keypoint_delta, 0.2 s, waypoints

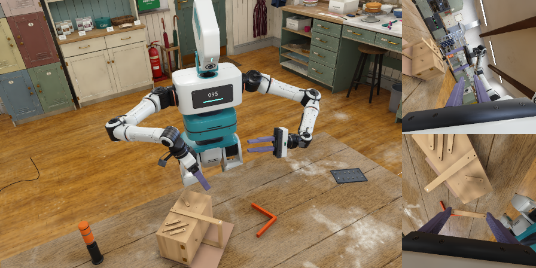R -70 861 979, 36 93 11, -45 7 89, 106. L 152 794 1098, -96 -12 -25, 5 -96 26, 28. Base. Camera 1854, -4 55 84, 100 8 0

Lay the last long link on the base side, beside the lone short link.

R497504490461515499470506482 L500500500 B500500500
